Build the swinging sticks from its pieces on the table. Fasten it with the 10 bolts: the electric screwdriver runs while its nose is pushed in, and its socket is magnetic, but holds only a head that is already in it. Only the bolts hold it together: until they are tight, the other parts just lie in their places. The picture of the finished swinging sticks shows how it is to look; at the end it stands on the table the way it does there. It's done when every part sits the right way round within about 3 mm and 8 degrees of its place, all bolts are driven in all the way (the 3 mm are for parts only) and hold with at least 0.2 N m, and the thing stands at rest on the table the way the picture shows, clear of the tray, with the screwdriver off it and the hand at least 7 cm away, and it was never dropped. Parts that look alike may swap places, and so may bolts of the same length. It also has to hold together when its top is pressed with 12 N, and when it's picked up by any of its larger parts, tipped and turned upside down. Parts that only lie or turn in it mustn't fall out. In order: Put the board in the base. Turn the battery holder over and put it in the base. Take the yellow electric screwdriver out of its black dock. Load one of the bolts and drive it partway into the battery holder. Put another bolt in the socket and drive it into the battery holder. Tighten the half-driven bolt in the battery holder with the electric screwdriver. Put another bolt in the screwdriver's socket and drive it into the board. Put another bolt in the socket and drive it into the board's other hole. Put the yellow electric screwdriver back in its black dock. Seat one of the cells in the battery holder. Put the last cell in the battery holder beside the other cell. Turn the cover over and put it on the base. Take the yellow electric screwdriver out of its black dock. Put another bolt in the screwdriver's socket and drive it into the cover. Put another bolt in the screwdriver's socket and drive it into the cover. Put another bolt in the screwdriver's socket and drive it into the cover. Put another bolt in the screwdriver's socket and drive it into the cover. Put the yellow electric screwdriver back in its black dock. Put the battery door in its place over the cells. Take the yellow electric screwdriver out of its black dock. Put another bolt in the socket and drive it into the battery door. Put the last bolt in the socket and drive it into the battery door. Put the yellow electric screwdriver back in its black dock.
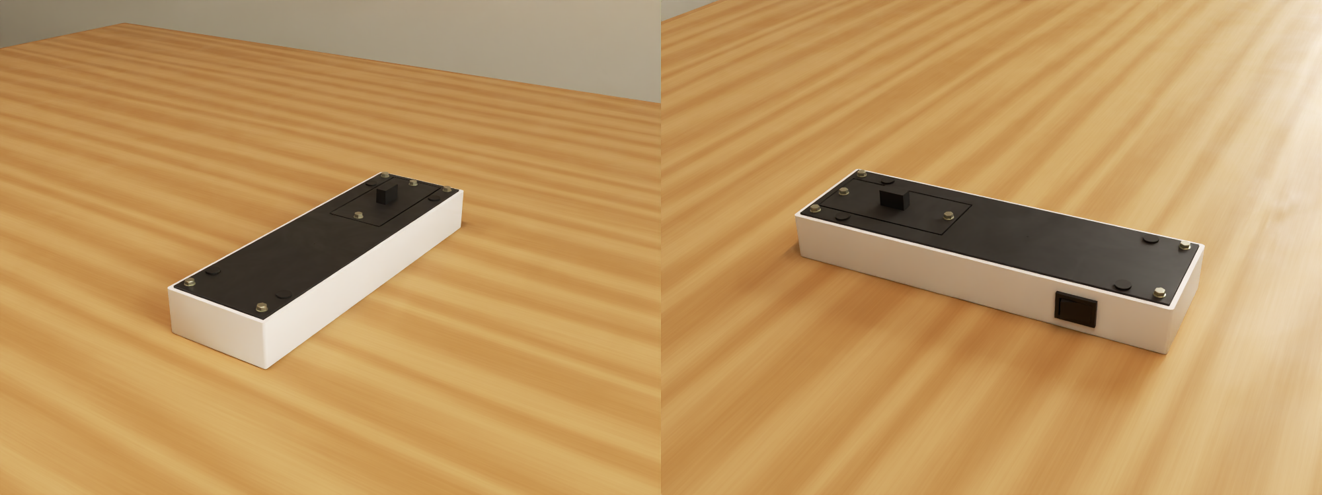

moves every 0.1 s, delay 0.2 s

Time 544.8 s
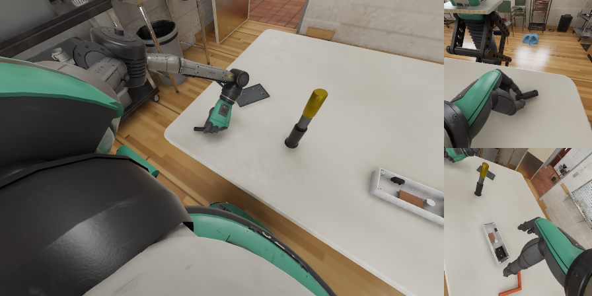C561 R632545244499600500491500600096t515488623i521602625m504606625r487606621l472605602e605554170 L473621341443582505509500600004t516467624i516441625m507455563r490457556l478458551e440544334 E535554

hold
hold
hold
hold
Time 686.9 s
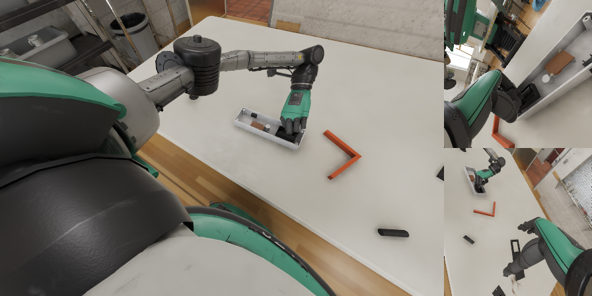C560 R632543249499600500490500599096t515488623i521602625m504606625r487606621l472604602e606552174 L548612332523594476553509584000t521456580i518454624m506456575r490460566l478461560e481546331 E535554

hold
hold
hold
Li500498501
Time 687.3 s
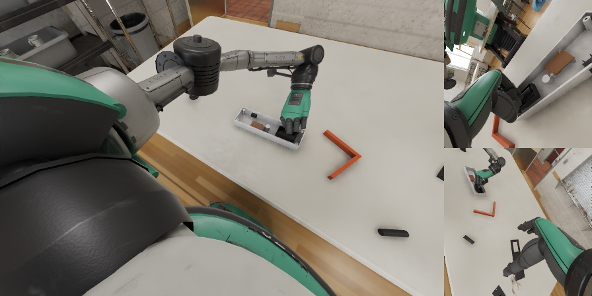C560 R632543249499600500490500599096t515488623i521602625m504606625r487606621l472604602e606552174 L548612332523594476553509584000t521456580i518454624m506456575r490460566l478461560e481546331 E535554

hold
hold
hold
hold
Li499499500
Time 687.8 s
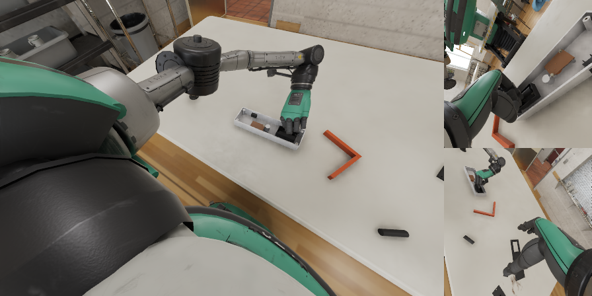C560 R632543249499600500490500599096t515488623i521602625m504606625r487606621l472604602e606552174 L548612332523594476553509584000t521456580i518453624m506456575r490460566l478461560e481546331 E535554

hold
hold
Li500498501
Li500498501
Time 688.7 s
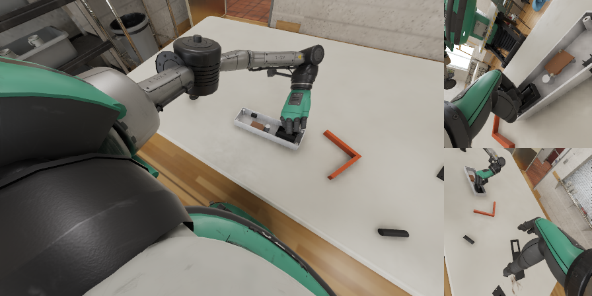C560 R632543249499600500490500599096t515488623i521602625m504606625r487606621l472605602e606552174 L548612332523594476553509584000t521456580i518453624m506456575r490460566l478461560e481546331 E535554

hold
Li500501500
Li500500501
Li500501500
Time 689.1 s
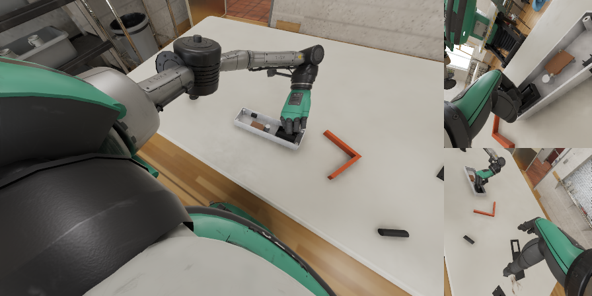C560 R632543249499600500490500599096t515488623i521602625m504606625r487606621l472604602e606552174 L548612332523594476553509584000t521456580i517452624m506456575r490460566l478461560e481546331 E535554

Li500499500
hold
hold
Li500498501
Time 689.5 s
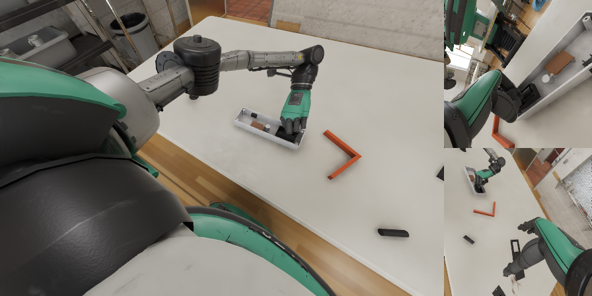C560 R632543249499600500490500599096t515488623i521602625m504606625r487606621l472605602e606552174 L548612332523594476553509584000t521456580i517453624m506456575r490460566l478461560e481546331 E535554

Li499497501
Li499498501
Li500502499
Li500501500
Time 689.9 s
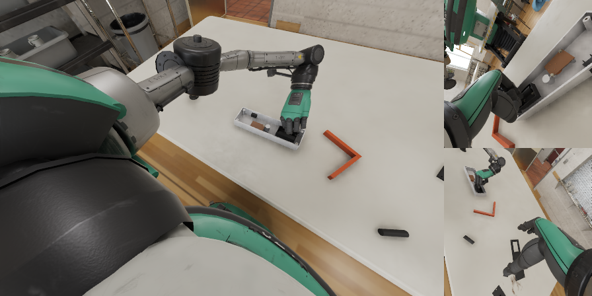C560 R632543249499600500490500599096t515488623i521602625m504606625r487606621l472604602e606552174 L548611332523594476553509584000t521456580i517451625m506456575r490460566l478461560e481546331 E535554

hold
hold
Li500501500
hold
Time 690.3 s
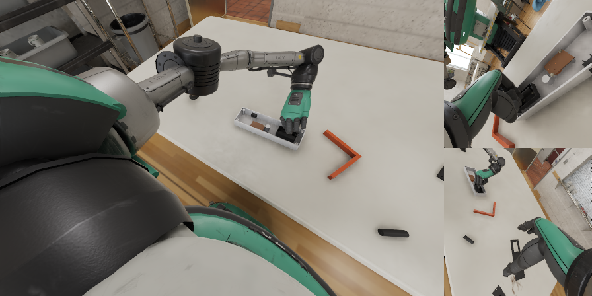C560 R632543249499600500490500599096t515488623i521602625m504606625r487606621l472604602e606552174 L548612332523594476553509584000t521456580i517452625m506456575r490460566l478461560e481546331 E535554

hold
Li500499500
hold
hold
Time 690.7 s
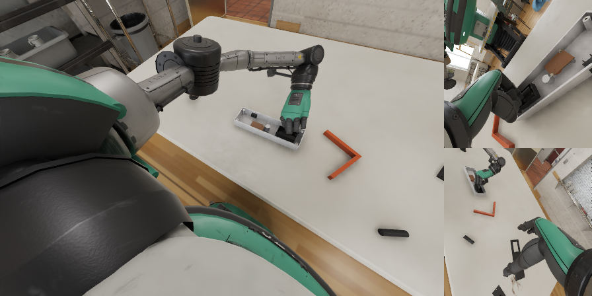C560 R632543249499600500490500599096t515488623i521602625m504606625r487606621l472604602e606552174 L548612332523594476553509584000t521456580i517454624m506456575r490460566l478461560e481546331 E535554

Li500498501
Li500498501
hold
hold
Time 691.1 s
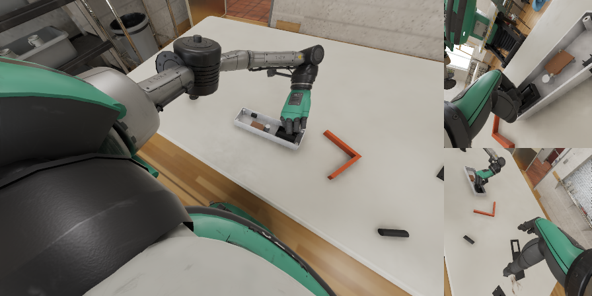C560 R632543249499600500490500599096t515488623i521602625m504606625r487606621l472604602e606552174 L548612332523594476553509584000t521456580i518454624m506456575r490460566l478461560e481546331 E535554

Li499499500
hold
hold
hold
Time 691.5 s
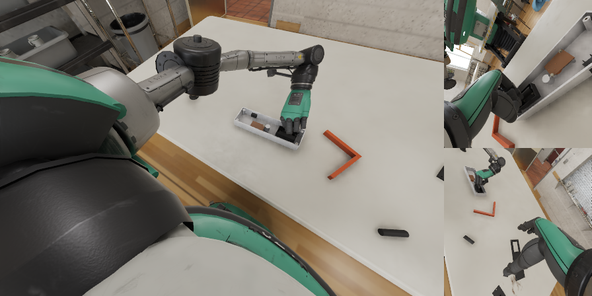C560 R632543249499600500490500599096t515488623i521602625m504606625r487606621l472605602e606552174 L548612332523594476553509584000t521456580i517454624m506456575r490460566l478461560e481546331 E535554

Li500498501
hold
hold
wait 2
Li499499500
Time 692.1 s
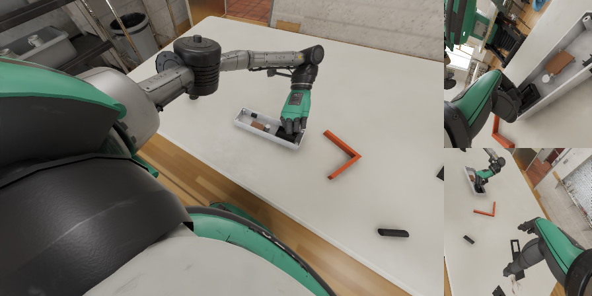C560 R632543249499600500490500599096t515488623i521602625m504606625r487606621l472604602e606552174 L548612332523594476553509584000t521456580i518453624m506456575r490460566l478461560e481546331 E535554

hold
hold
Li500498501
L500499500i500498501
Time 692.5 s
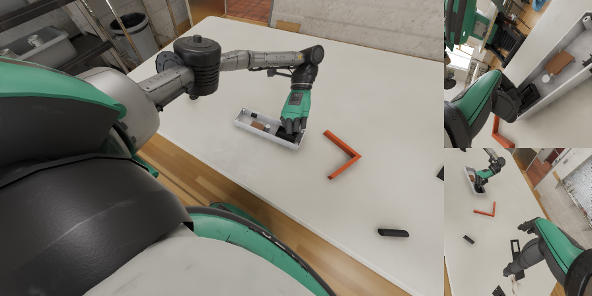C560 R632543249499600500490500599096t515488623i521602625m504606625r487606621l472604602e606552174 L548612332523594476553509584000t521456580i517453624m506456575r490460566l478461560e481546331 E535554

L500498500
L500496500
L500494500
L499490500
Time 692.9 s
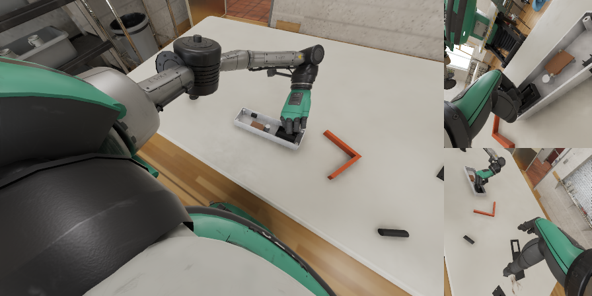C560 R632543249499600500490500599096t515488623i521602625m504606625r487606621l472604602e606552174 L548611332523594476553509584000t521456580i518453624m506456575r490460566l478461560e481546331 E535554

L499486500
L500484500
L500485500
L500489500
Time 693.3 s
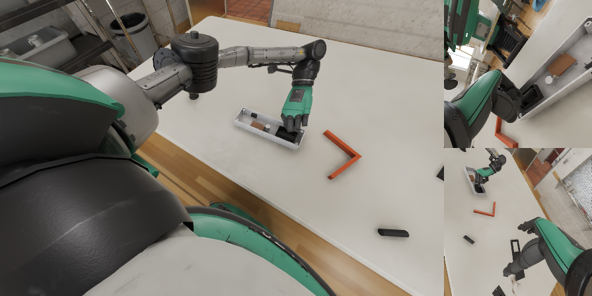C560 R632543249499600500490500599096t515488623i521602625m504606625r487606621l472604602e606552174 L548608332523594476553509584000t521456580i518452625m506456575r490460566l478461560e480545332 E535554

hold
hold
hold
hold
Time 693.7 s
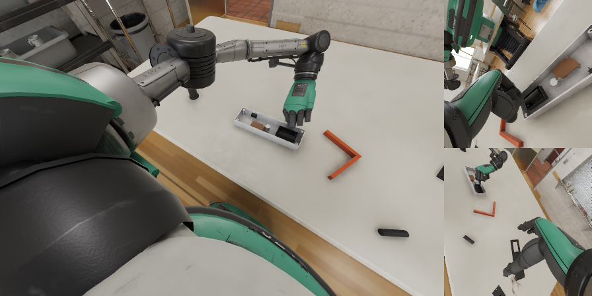C560 R632543249499600500490500599096t515488623i521602625m504606625r487606621l472605602e606552174 L548603332523594476553509584000t521456580i518452625m506456575r490460566l478461560e479543333 E535554

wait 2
Li500499500
Lt502495503i500494502m500500499
Lt505486507i501466504m500501496r500500499l500501500
Lt507474511i506449500m500502493r500501496l500501498
Lt508473510i509449495m499502494r500502494l500501496
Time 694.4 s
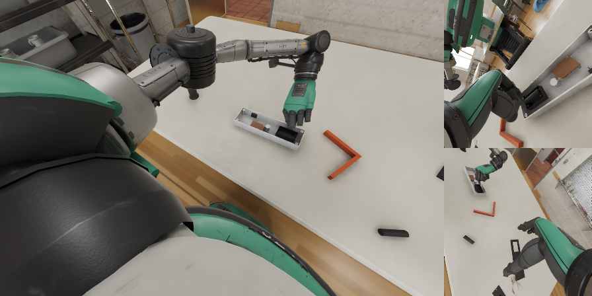C560 R632543249499600500490500599096t515488623i521602625m504606625r487606621l472604602e606552174 L548603332523594476553509584000t522454582i517448626m506456574r490460566l478461560e479543333 E535554

Lt507480506i508467493m499502493r500502494
Lt504490502i506484494r500501498
Lt502495500i504493497m500501497r500501499l500500499
Li503494497r500500499
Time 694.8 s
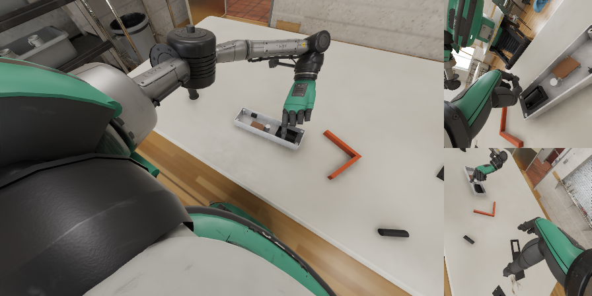C560 R632543249499600500490500599096t515488623i521602625m504606625r487606621l472604602e606552174 L548603332523594476553509584000t531425594i526397625m505459565r490462560l478462556e479543333 E535554

hold
Ll500501499
hold
L501500501501500500500
L504500503502500501500
L509500508505500501500
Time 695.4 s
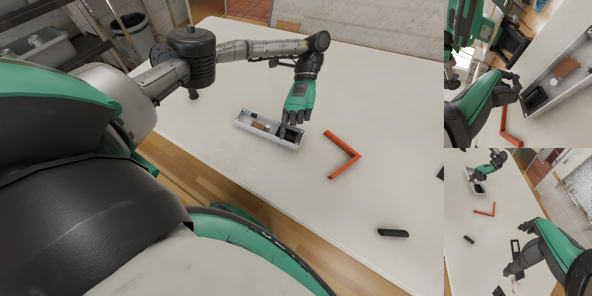C560 R632543249499600500490500599096t515488623i521602625m504606625r487606621l472604602e606552174 L548603332523594476553509584000t532422594i528394624m505460564r490462559l478463555e479543333 E535554

L514501513508499502500
L518502516511499502500
L520503517511500502500
L517504515510500502500
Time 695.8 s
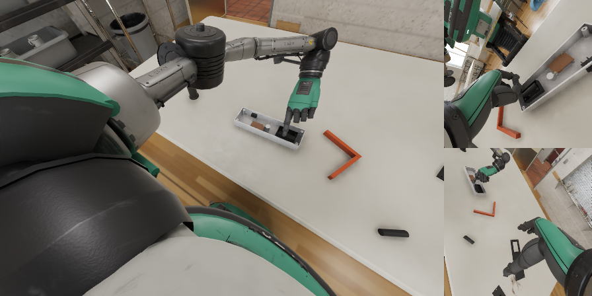C560 R632543249499600500490500599096t515488623i521602625m504606625r487606621l472604602e606552174 L551604335521596482552505585000t532422594i528394624m505460564r490462559l478463554e484542331 E535554

L512506511508500501500
L507506507
L503506503502500500500
hold
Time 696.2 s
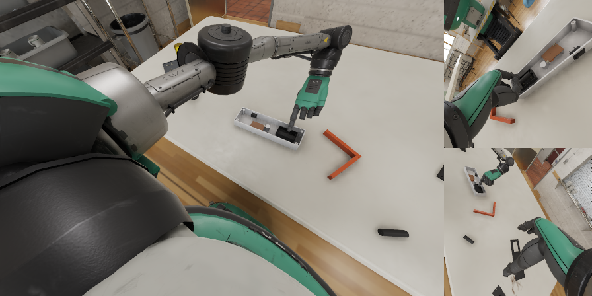C560 R632543249499600500490500599096t515488623i521602625m504606625r487606621l472605602e606552174 L558606342518598495552494585000t532422594i528394624m505460564r490462559l478463554e495541324 E535554

hold
L500500500
hold
hold
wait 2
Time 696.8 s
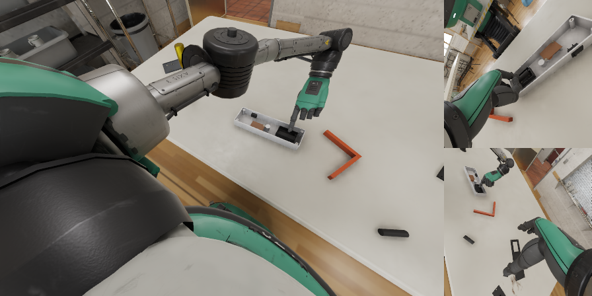C560 R632543249499600500490500599096t515488623i521602625m504606625r487606621l472604602e606552174 L559607342518598496552494585000t532422594i528394624m505460564r490462559l478463554e498541322 E535554

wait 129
L499500500
L498501499
L497502498
L496504498
L497504499
L498503499
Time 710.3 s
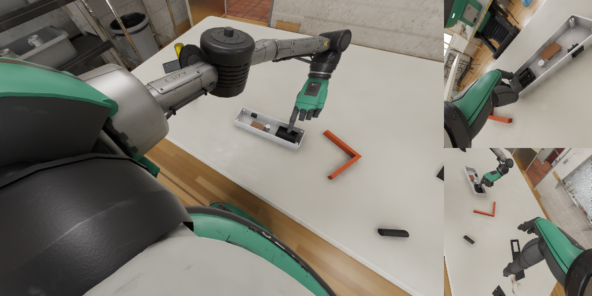C560 R632543249499600500490500599096t515488623i521602625m504606625r487606621l472604602e606552174 L558608342518598496552494585000t532422594i528394624m505460564r490462559l478463554e496541323 E535554

hold
hold
L500500500
hold
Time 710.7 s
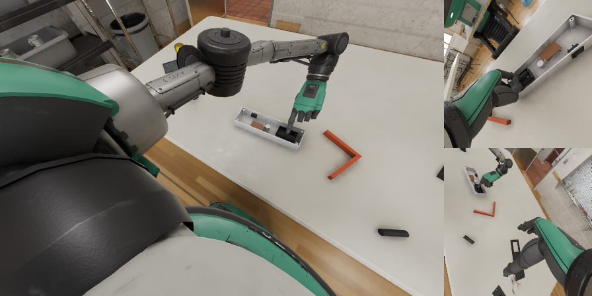C560 R632543249499600500490500599096t515488623i521602625m504606625r487606621l472605602e606552174 L557609342518598496552494585000t532422594i528394624m505460564r490462559l478463554e495542324 E535554

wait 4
L499501500
hold
L500502500
hold
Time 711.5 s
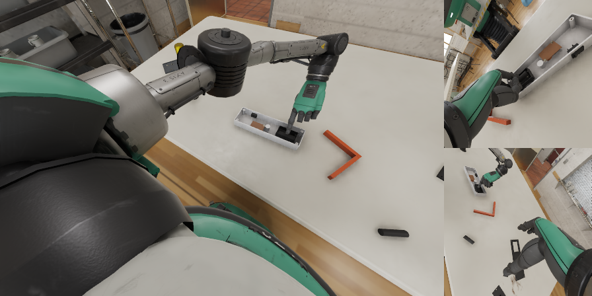C560 R632543249499600500490500599096t515488623i521602625m504606625r487606621l472604602e606552174 L557610342518598496552494585000t532422594i528394624m505460564r490462559l478463554e495542324 E535554

L500501500
hold
L500501500
hold
L500501500
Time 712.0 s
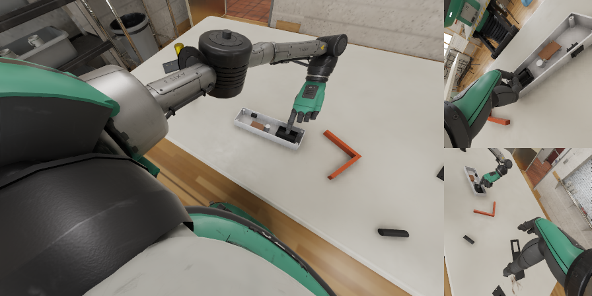C560 R632543249499600500490500599096t515488623i521602625m504606625r487606621l472605602e606552174 L557610342518598496552494585000t532422594i528394624m505460564r490462559l478463554e495542324 E535554

L500501500i500496498
Li500496497
L500499500i500495497
Li501495496
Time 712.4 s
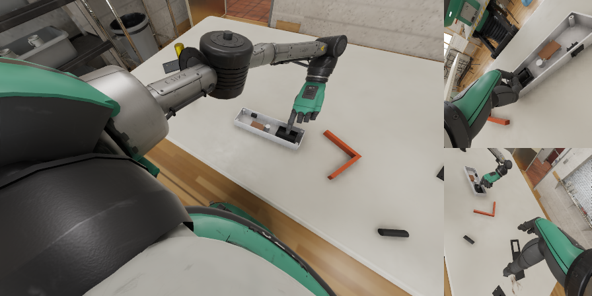C560 R632543249499600500490500599096t515488623i521602625m504606625r487606621l472604602e606552174 L557611342518598496552494585000t532422594i528394624m505460564r490462559l478463554e496543324 E535554

Li501495496
L500500500i501496497
Li500499499
Li500501501
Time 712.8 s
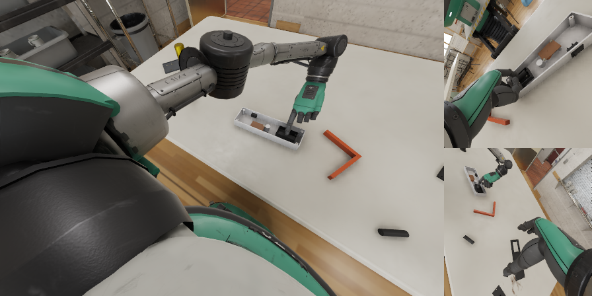C560 R632543249499600500490500599096t515488623i521602625m504606625r487606621l472604602e606552174 L557611342518598496552494585000t532422594i529391622m505460564r490462559l478463554e496543324 E535554

hold
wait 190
L499499500
L500498500
L501497501
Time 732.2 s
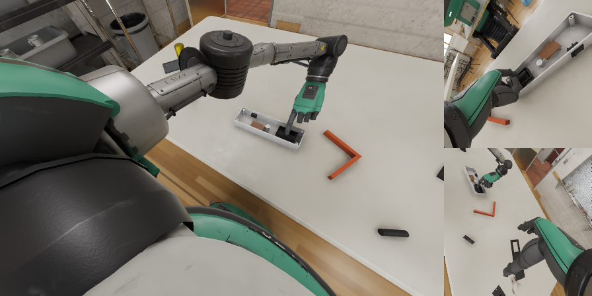C560 R632543249499600500490500599096t515488623i521602625m504606625r487606621l472605602e606552174 L557611342518598496552494585000t532422594i529390622m505460564r490462559l478463554e496543324 E535554

L502497501
L502499502
L502500502
L501501502
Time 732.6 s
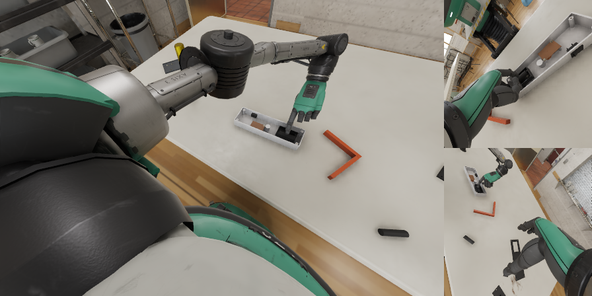C560 R632543249499600500490500599096t515488623i521602625m504606625r487606621l472604602e606552174 L558610342518598496552494585000t532422594i529390622m505460564r490462559l478463554e496542323 E535554

L501501501
hold
hold
hold
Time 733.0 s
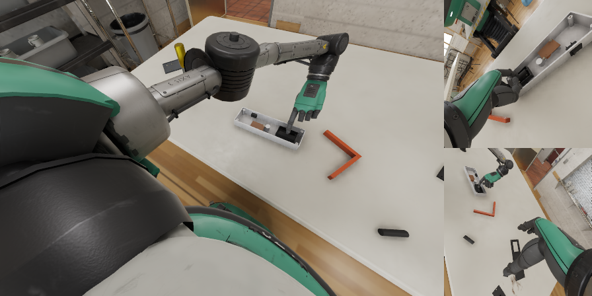C560 R632543249499600500490500599096t515488623i521602625m504606625r487606621l472604602e606552174 L558610343518598496552494585000t532422594i529390622m505460564r490462559l478463554e498542321 E535554

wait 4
L500500500
L500501500
hold
L499501500
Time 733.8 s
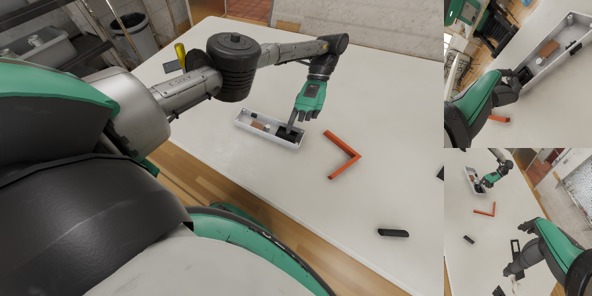C560 R632543249499600500490500599096t515488623i521602625m504606625r487606621l472604602e606552174 L558610343518598496552494585000t532422594i529390622m505460564r490462559l478463554e499543321 E535554

hold
L499501500
hold
L499501498
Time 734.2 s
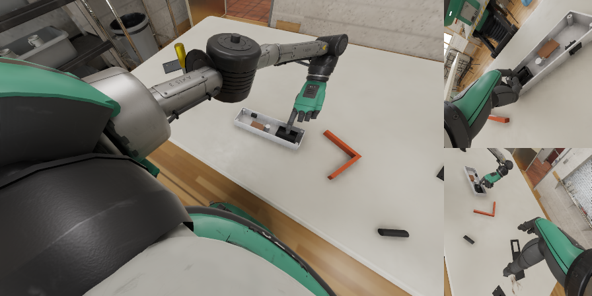C560 R632543249499600500490500599096t515488623i521602625m504606625r487606621l472604602e606552174 L558611343518598496552494585000t532422594i529390622m505460564r490462559l478463554e499543321 E535554

hold
L499500498
L499500499
L499501499
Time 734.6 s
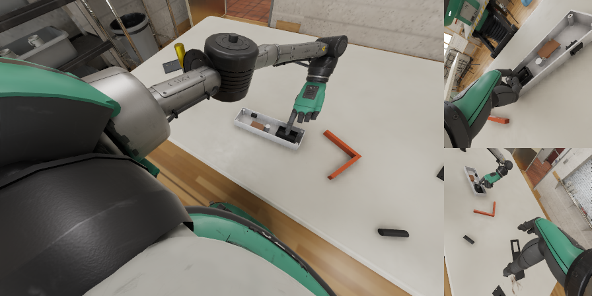C560 R632543249499600500490500599096t515488623i521602625m504606625r487606621l472604602e606552174 L558611342518598496552494585000t532422594i529390622m505460564r490462559l478463554e498543322 E535554

L499501499
L499500499
hold
L500500500
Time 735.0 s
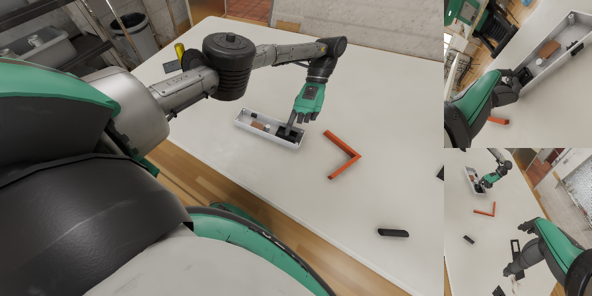C560 R632543249499600500490500599096t515488623i521602625m504606625r487606621l472605602e606552174 L558611342518598496552494585000t532422594i529390621m505460564r490462559l478463554e497543323 E535554

hold
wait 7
Li500501499
hold
hold
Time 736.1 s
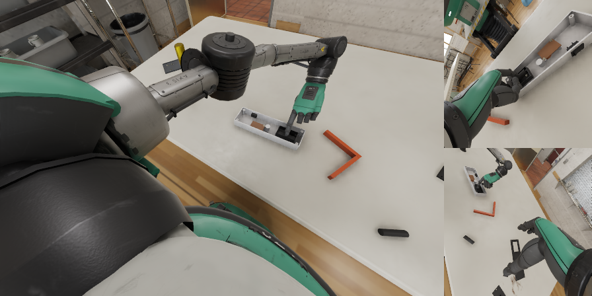C560 R632543249499600500490500599096t515488623i521602625m504606625r487606621l472605602e606552174 L558611342518598496552494585000t532422594i529390621m505460564r490462559l478463554e496543323 E535554

Li499502500
Li499501500
hold
hold
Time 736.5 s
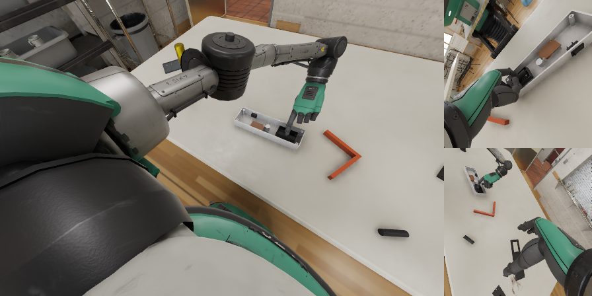C560 R632543249499600500490500599096t515488623i521602625m504606625r487606621l472605602e606552174 L558611342518598496552494585000t532422594i529391620m505460564r490462559l478463554e496543323 E535554

Li500499501
Li501499501
Li501500501
Li501500501
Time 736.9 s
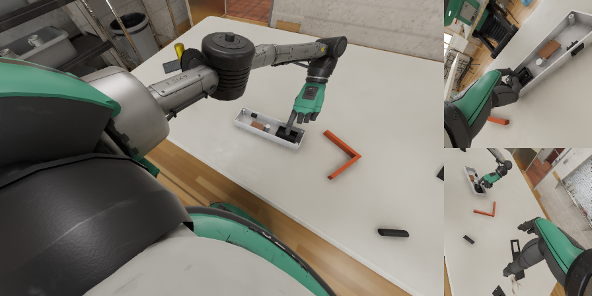C560 R632543249499600500490500599096t515488623i521602625m504606625r487606621l472604602e606552174 L558611342518598496552494585000t532422594i528391621m505460564r490462559l478463554e496543323 E535554

hold
hold
Li501499499
hold
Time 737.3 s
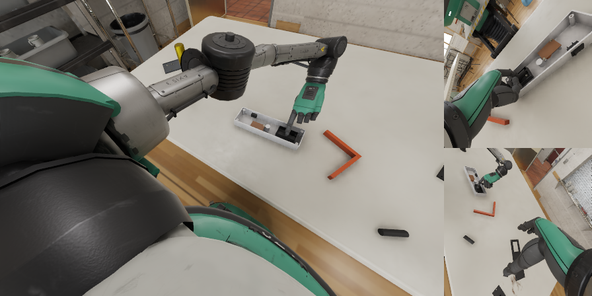C560 R632543249499600500490500599096t515488623i521602625m504606625r487606621l472605602e606552174 L558611342518598496552494585000t532422594i529390622m505460564r490462559l478463554e496543323 E535554

hold
Li500501500
hold
hold
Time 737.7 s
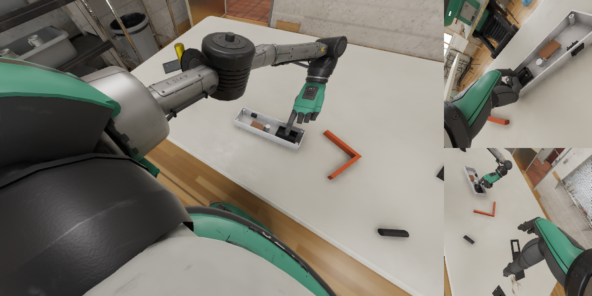C560 R632543249499600500490500599096t515488623i521602625m504606625r487606621l472604602e606552174 L558611342518598496552494585000t532422594i529389621m505460564r490462559l478463554e496543323 E535554

Li500501501
hold
hold
hold
